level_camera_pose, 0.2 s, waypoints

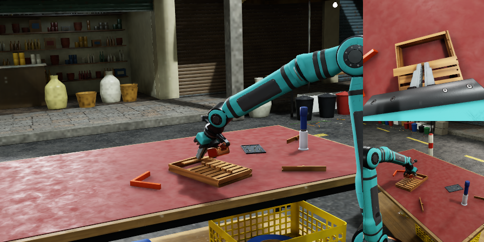R 55 463 1660, -38 82 43, 78 3 63, 7. Base. Camera 532, -1 19 98, 100 5 0
R514616665462582543578503563007 B500500500

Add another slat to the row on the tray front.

R514618665461582543577503564000
